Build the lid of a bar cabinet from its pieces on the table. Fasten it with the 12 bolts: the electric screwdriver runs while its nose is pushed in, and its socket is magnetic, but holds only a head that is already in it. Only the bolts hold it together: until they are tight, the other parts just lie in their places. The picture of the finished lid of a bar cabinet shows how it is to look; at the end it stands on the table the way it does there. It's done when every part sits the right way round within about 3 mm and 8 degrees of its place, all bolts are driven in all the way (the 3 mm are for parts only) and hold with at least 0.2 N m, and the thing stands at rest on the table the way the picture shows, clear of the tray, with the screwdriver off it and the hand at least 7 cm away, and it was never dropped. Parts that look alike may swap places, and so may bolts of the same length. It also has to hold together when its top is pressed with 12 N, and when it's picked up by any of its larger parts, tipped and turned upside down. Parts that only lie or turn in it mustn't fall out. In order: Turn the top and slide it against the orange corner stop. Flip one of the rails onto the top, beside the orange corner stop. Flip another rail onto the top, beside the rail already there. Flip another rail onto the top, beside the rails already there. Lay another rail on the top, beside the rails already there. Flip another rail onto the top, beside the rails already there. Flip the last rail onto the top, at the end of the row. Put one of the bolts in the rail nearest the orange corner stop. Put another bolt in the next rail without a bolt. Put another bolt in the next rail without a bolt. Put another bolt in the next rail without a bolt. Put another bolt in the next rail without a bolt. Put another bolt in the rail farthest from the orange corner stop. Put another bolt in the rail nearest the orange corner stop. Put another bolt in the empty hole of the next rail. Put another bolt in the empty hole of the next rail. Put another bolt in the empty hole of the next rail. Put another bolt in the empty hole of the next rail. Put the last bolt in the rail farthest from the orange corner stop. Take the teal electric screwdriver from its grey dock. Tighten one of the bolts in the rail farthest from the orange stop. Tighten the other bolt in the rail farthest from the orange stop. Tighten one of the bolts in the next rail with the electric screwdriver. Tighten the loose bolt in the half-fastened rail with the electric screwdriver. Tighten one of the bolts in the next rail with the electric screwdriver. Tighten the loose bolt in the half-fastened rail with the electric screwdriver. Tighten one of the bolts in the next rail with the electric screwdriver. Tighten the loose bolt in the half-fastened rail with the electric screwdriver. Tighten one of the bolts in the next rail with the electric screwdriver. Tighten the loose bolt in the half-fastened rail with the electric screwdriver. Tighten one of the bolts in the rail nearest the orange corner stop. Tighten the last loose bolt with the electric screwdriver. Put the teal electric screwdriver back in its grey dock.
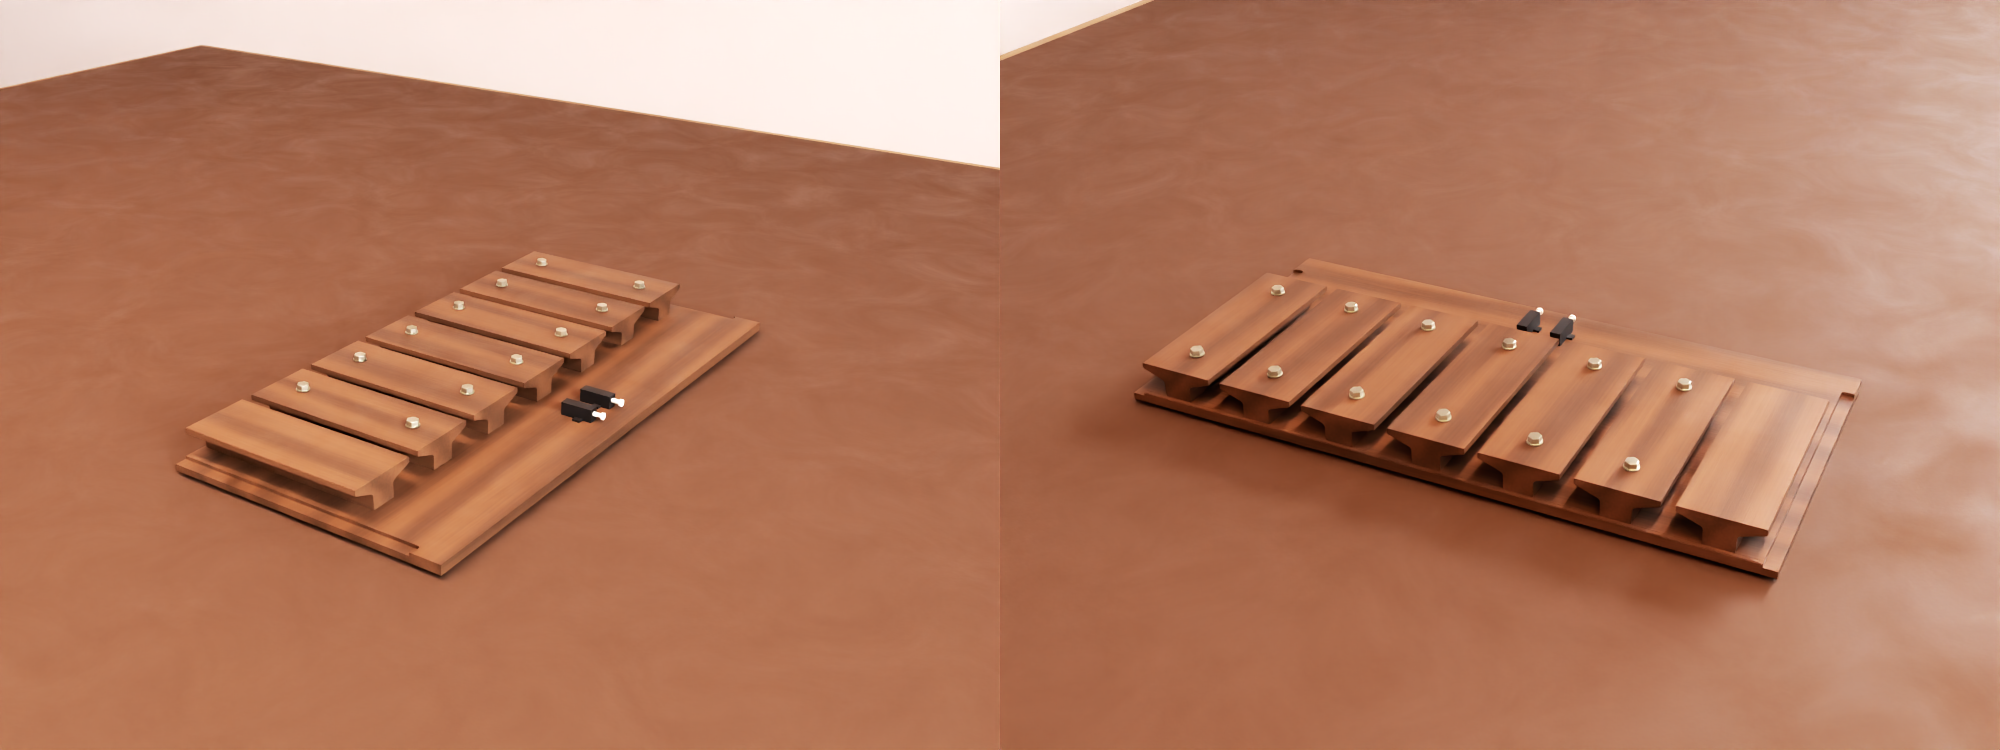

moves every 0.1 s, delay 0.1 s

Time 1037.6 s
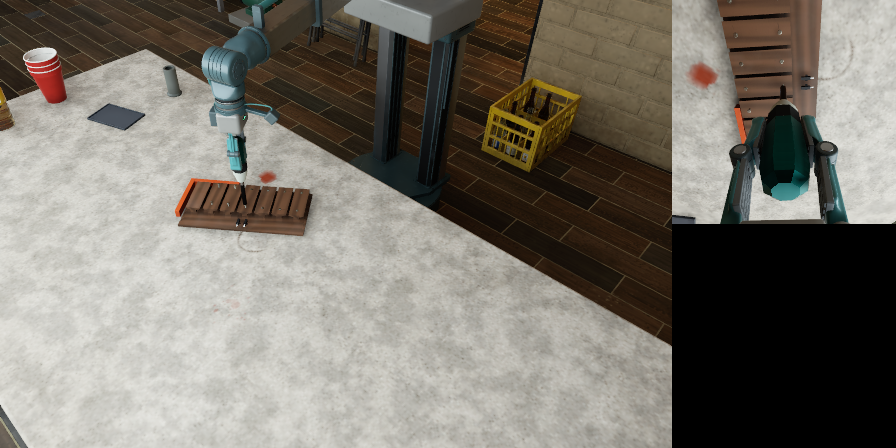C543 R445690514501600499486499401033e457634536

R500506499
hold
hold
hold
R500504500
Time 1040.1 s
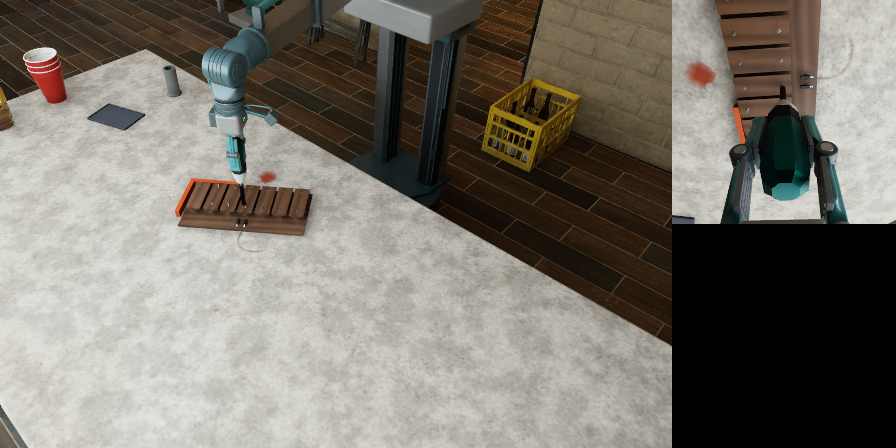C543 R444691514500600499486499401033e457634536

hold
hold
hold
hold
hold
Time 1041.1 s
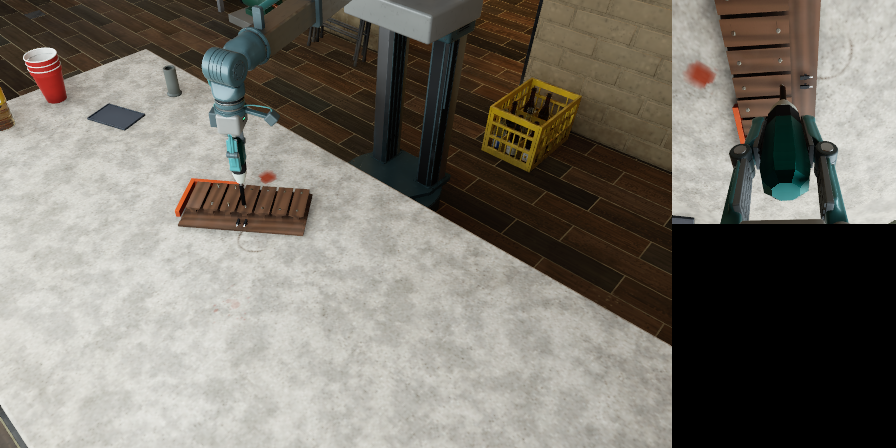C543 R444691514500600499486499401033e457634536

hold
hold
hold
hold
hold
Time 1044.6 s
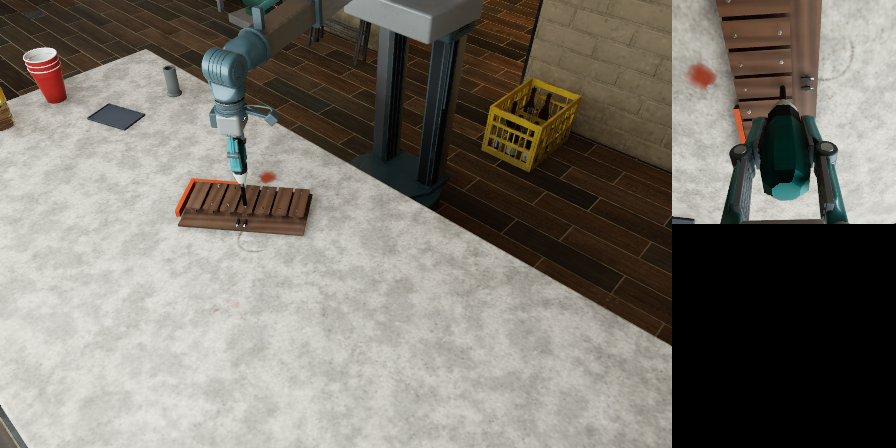C543 R445691514501600499486499401033e457634536

hold
hold
hold
hold
hold
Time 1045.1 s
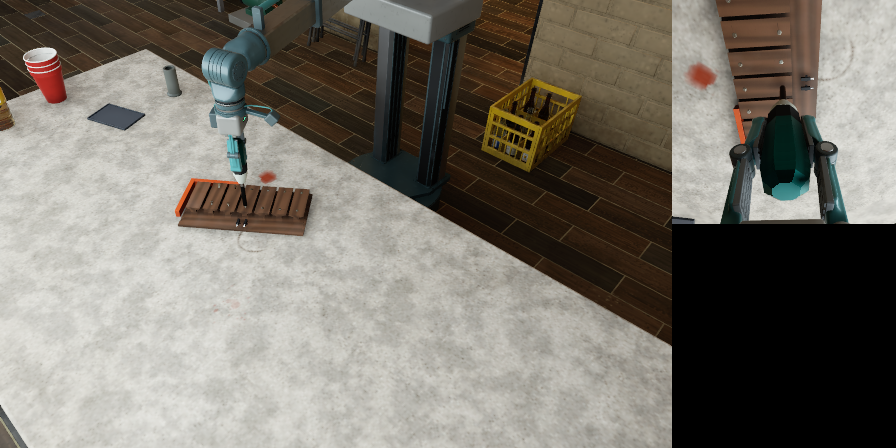C543 R445691514501600499486499401033e457634536

hold
hold
hold
hold
hold
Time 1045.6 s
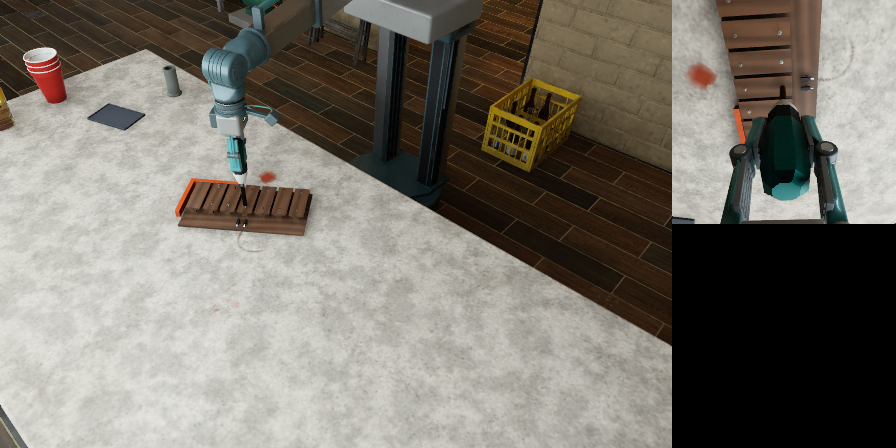C543 R445691514501600499486499401033e457634536

hold
hold
hold
hold
hold
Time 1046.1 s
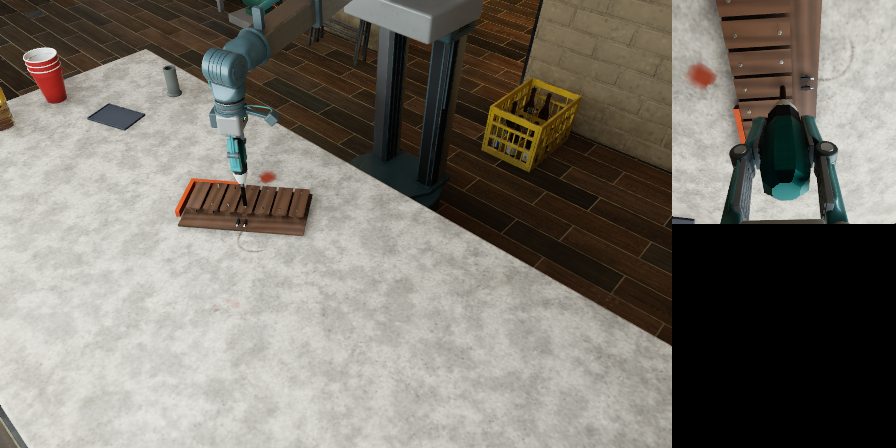C543 R445691514501600499486499401033e457634536

hold
hold
hold
hold
hold
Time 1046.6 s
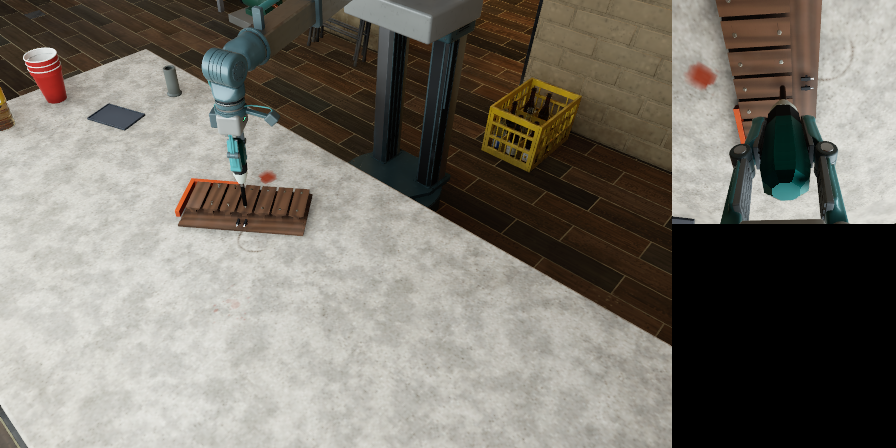C543 R445691514501600499486499401033e457634536

hold
hold
hold
hold
hold
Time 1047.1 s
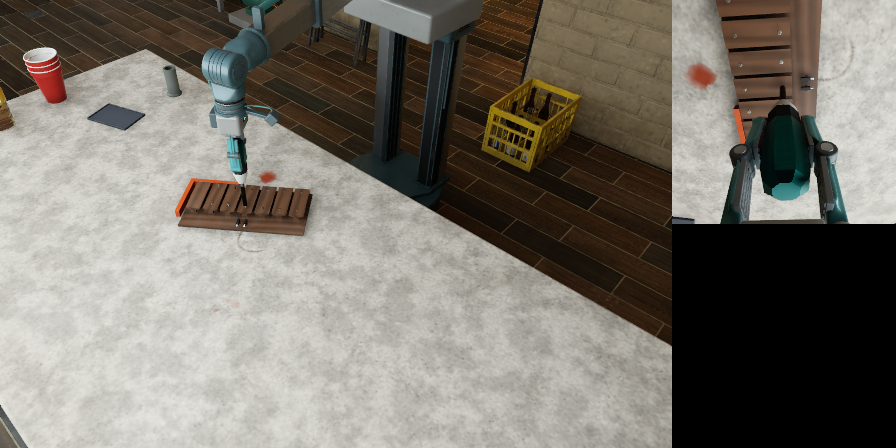C543 R445691514501600499486499401033e457634536

hold
hold
hold
hold
hold
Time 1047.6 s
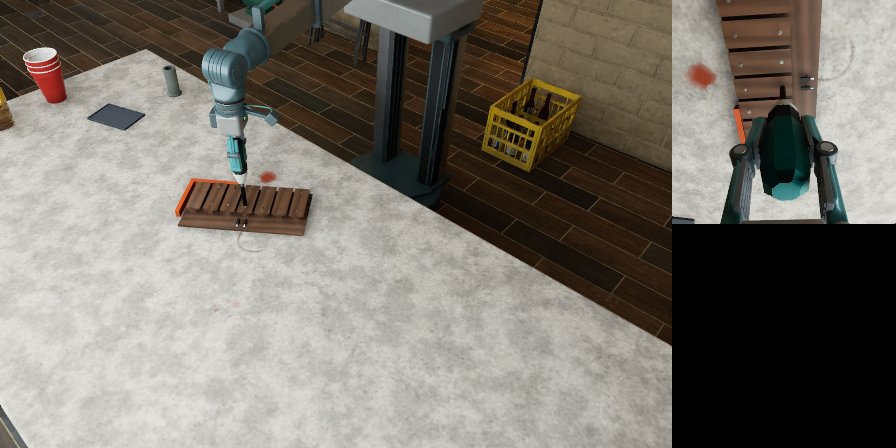C543 R445691514501600499486499401033e457634536

hold
hold
hold
R500501500
R499498500
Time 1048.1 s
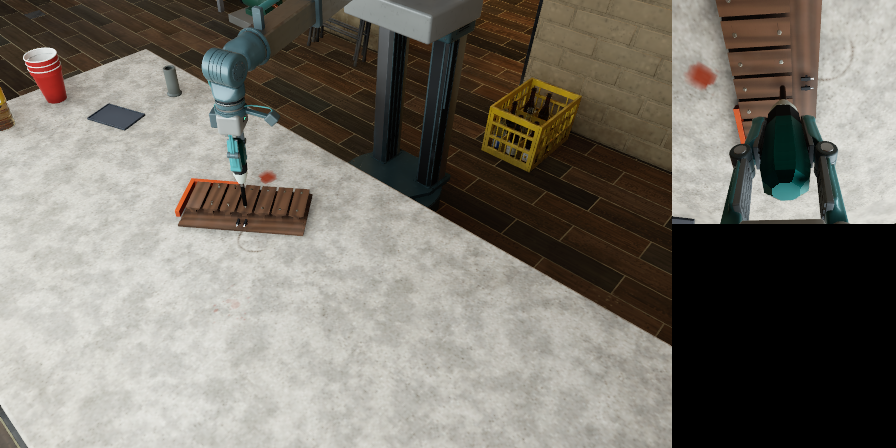C543 R445691514501600499486499401033e457634536

R499496500
R499494501
hold
hold
hold
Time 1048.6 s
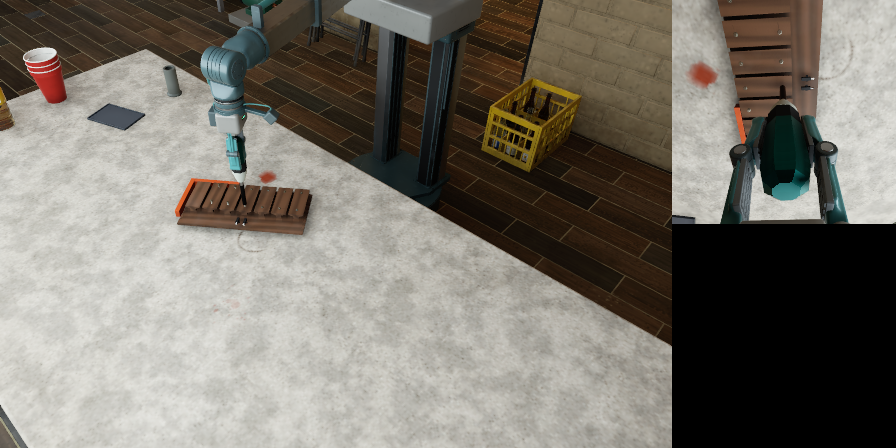C543 R445690514501600499486499401033e456633536

hold
hold
hold
hold
hold
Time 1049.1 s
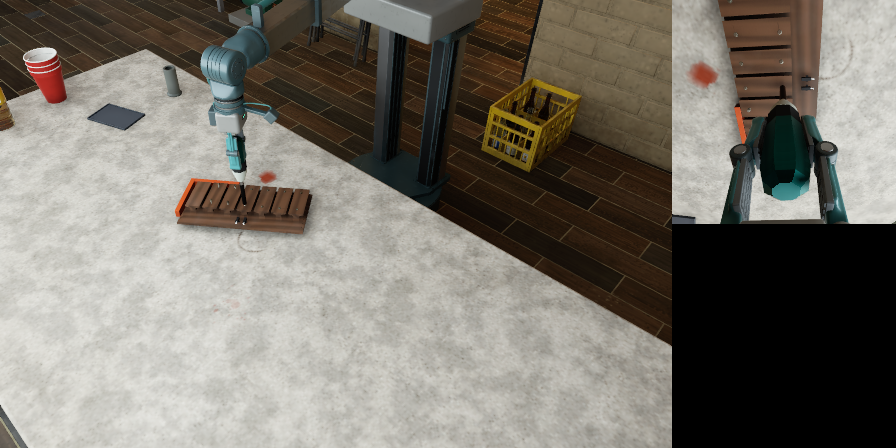C543 R445690514501600499486499401033e456633536

hold
hold
hold
hold
hold
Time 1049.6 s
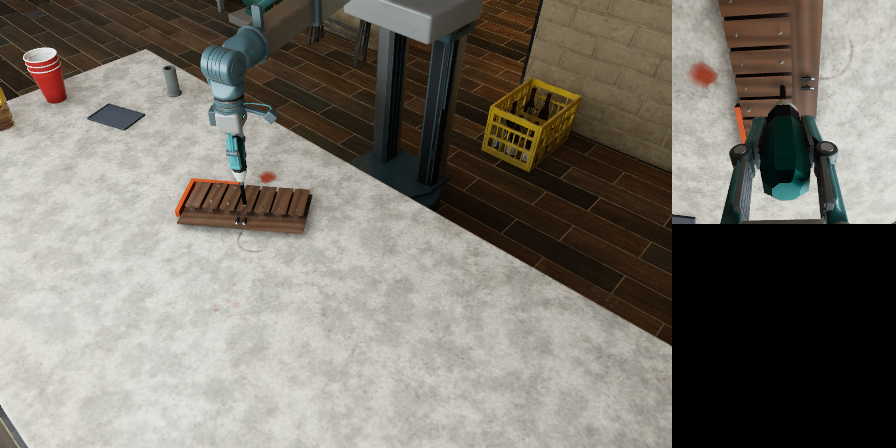C543 R445690514501600499486499401033e456633536

hold
hold
hold
hold
hold
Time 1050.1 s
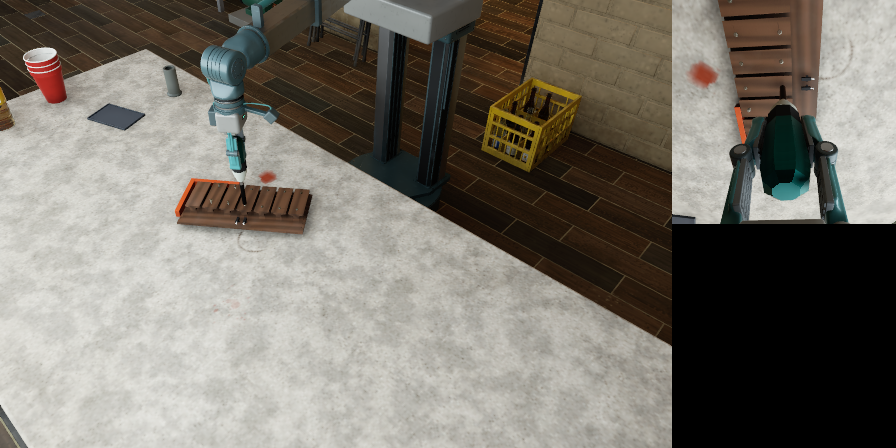C543 R445690514501600499486499401033e456633536

hold
hold
hold
hold
hold
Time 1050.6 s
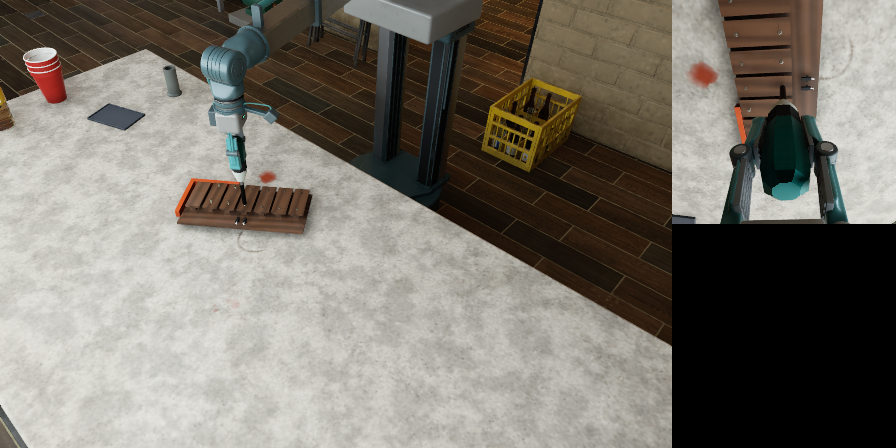C543 R445690514501600499486499401033e456633536

hold
hold
hold
hold
hold
hold
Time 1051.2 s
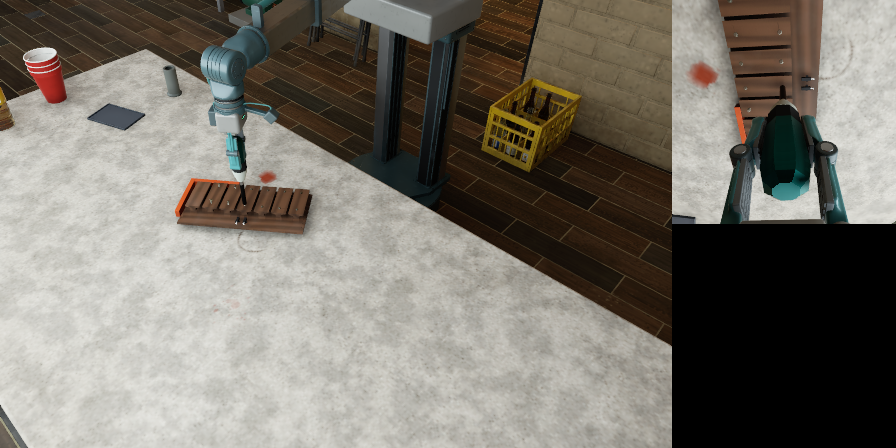C543 R445690514501600499486499401033e456633536

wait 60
R500498500
R500499500
hold
R501500500
hold
R501500501
hold
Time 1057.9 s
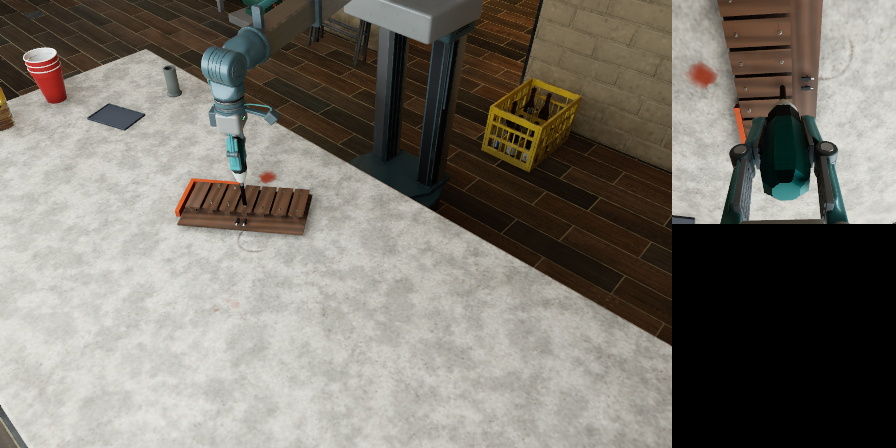C543 R445690514501600499486499401033e457634536

hold
hold
hold
hold
hold
hold
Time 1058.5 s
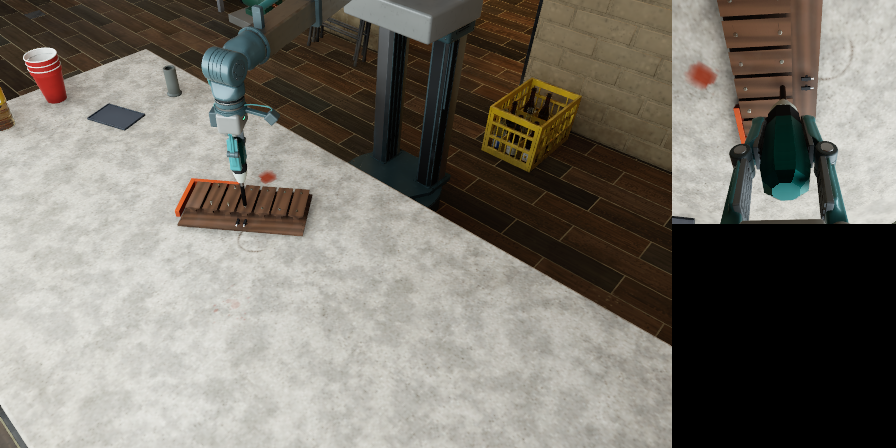C543 R445691514501600498486499401033e457634536

hold
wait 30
R500498500
R500499500
hold
R500500500
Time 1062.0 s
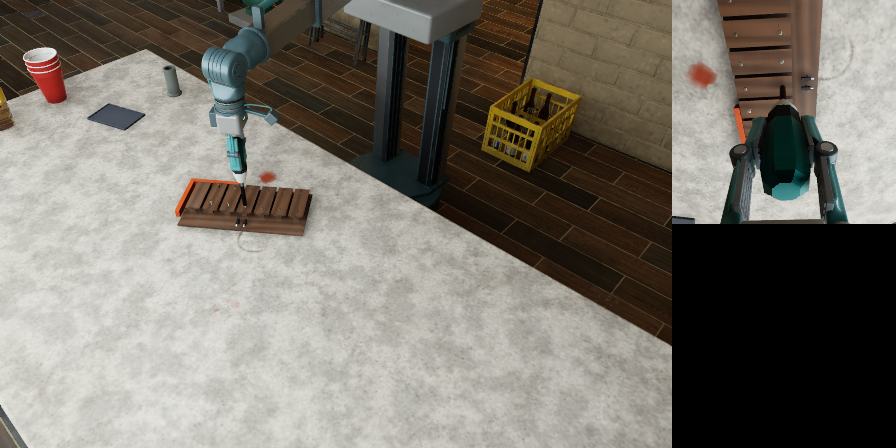C543 R445691514501600499486499401033e457634536

hold
R500501500501500500500
R500502500
R500503501
hold
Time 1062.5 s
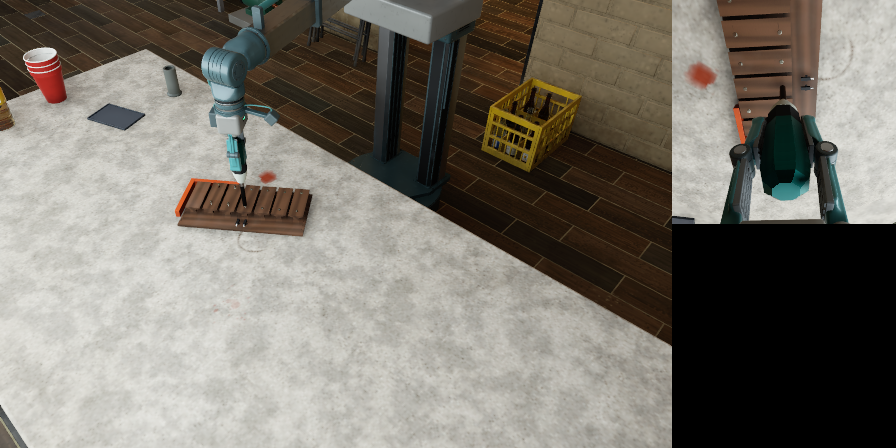C543 R445691514501600499486499401033e457634536

R500503501
R500503500
R499504500
hold
hold
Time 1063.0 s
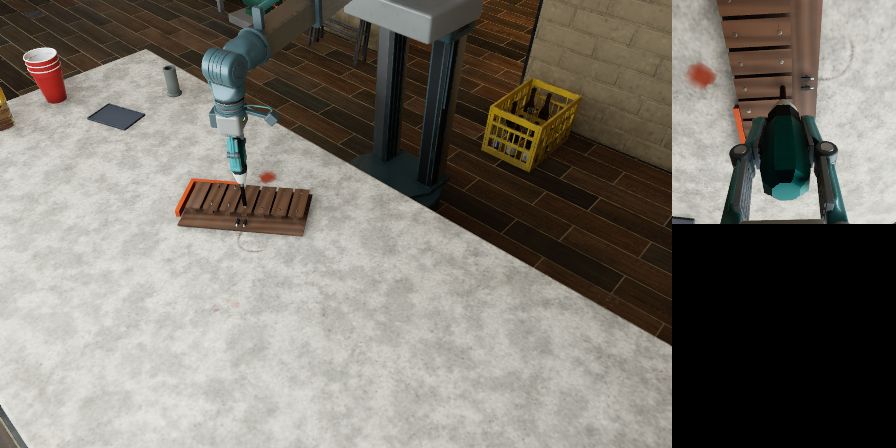C543 R445691514501600499486499401033e457634536

R500504500
hold
R500505501
hold
R500505500
